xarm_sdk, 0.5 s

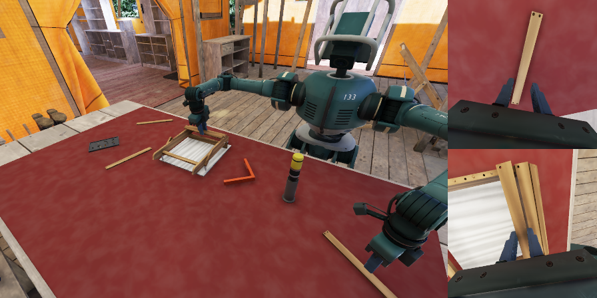R 332 -508 98, -22 -2 -98, -97 -8 22, 21. L 585 249 61, 0 -1 -100, -87 49 0, 36. Base. Camera 1001 79 598, -67 -47 -57, -56 83 -2
right.set_servo_cartesian([331.6, -507.9, 97.7, 167.3, -0.1, -85.2])
right.set_gripper_position(162)
left.set_servo_cartesian([585.1, 249.1, 61.4, -179.9, -0.5, -119.6])
left.set_gripper_position(278)
base.move(0.0, 0.0, 0.0)

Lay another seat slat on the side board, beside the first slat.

right.set_servo_cartesian([331.9, -507.2, 88.8, 167.1, -0.1, -85.2])
right.set_gripper_position(115)
left.set_servo_cartesian([584.9, 248.9, 61.2, -179.9, -0.5, -119.6])
base.move(-0.1, -0.2, 0.0)
